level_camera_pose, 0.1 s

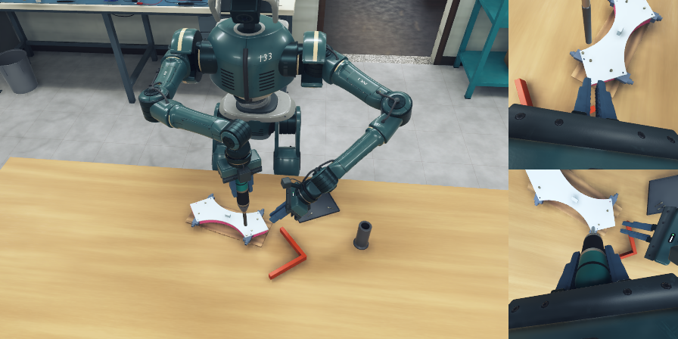R -68 887 784, 1 100 1, 93 -1 37, 36. L 24 1039 803, -70 71 -7, 6 16 98, 9. Base. Camera 1123, -3 72 70, 100 4 0
R483722446501600501593499537036 L506760451430571493506516598009 B500500500

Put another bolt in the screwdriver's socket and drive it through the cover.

R482719456501600501593499537026 L516757452438578494532533589009
